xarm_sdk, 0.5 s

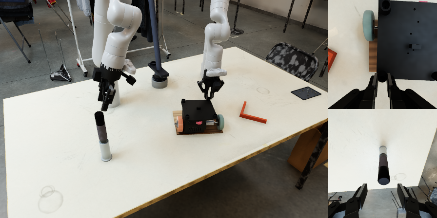R 434 -460 281, -4 -34 -94, 99 -12 0, 61. L 396 66 132, 0 0 -100, -36 -93 0, 17. Camera 1190 -627 787, -71 39 -59, 48 88 1
right.set_servo_cartesian([433.8, -459.5, 281.3, 179.9, 19.9, 83.1])
right.set_gripper_position(603)
left.set_servo_cartesian([396.2, 66.4, 132.5, -179.8, -0.2, -21.3])
left.set_gripper_position(170)

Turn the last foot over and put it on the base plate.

right.set_servo_cartesian([433.9, -459.7, 281.4, 179.7, 19.8, 83.0])
left.set_servo_cartesian([396.0, 67.7, 127.8, -179.8, -0.2, -21.3])
left.set_gripper_position(321)
